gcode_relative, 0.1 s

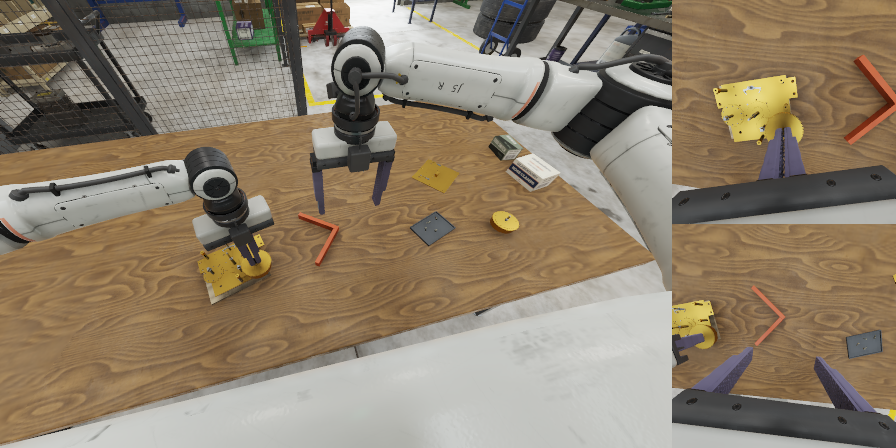R 456 -111 200, 0 0 -100, 0 -100 0, 110. L 432 123 81, -1 5 -100, 32 -95 -5, 3. Base. Head -12 54. Camera 142 -15 570, 58 -12 -81, -21 -98 0

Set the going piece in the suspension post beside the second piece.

T2 G91 G1 X0.3 Y1.4 Z0.0 A-0.8 B0.2 C-0.1 S0.0
